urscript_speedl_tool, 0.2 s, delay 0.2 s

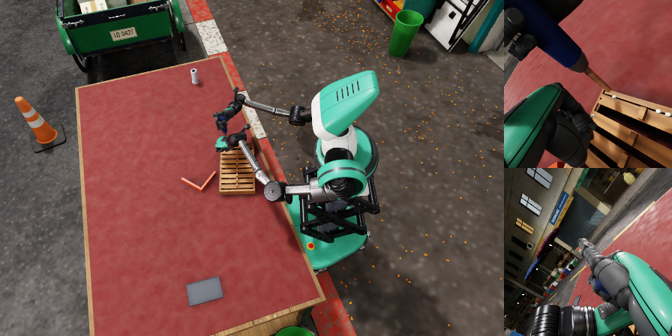R -157 1335 1158, 18 -6 -98, -98 -1 -18, 0, tips 66 95 80, 21 47 83, 5 41 79, -12 38 74, -29 46 76. L -166 1517 1151, 0 100 0, 82 0 -57, 0, tips 21 -44 80, 17 -47 124, 6 -43 74, -9 -40 66, -23 -39 60. Base. Camera 1579, -1 83 56, 100 2 0

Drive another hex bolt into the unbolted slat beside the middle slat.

speedl(in_tool([-0.035, 0.002, -0.004, 0.00, 0.00, 0.00]), a=5) # right
rq_move(255) # right
set_thumb([0.000, 0.000, 0.000]) # right
set_index([0.000, 0.000, 0.000]) # right
set_middle([0.000, 0.000, 0.000]) # right
set_ring([0.000, 0.000, 0.000]) # right
set_little([0.000, 0.000, 0.000]) # right
speedl(in_tool([0.000, 0.000, 0.000, 0.00, 0.00, 0.00]), a=5) # left
rq_move(255) # left
set_thumb([0.000, 0.000, 0.000]) # left
set_index([0.000, 0.000, 0.000]) # left
set_middle([0.000, 0.000, 0.000]) # left
set_ring([0.000, 0.000, 0.000]) # left
set_little([0.000, 0.000, 0.000]) # left
set_base([0.000, 0.000, 0.00])
